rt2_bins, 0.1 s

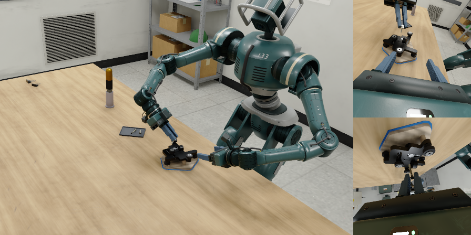R 518 -17 109, -29 69 -66, -91 -41 -2, 11. L 463 140 98, 0 -93 -37, -100 0 0, 80. Base. Camera 1401 1041 948, -57 -67 -48, -78 62 6

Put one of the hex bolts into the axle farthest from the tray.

0 127 138 130 139 132 120 255 128 128 128 128 128 128 69 128 128 128
